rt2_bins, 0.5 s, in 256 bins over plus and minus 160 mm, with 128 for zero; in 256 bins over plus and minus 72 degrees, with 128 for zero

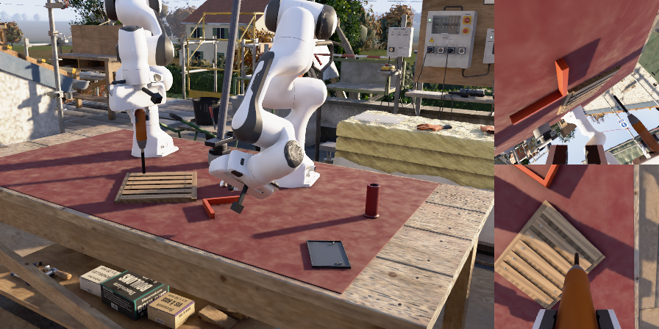R 493 46 1037, 0 8 -100, 99 -14 -1, 34. L 490 391 871, -15 -84 -52, 71 -46 54, 16. Camera 1626 1195 1341, -80 -52 -28, -55 84 1

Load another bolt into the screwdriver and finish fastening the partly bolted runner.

0 138 93 99 128 128 125 176 146 209 118 155 92 93 205
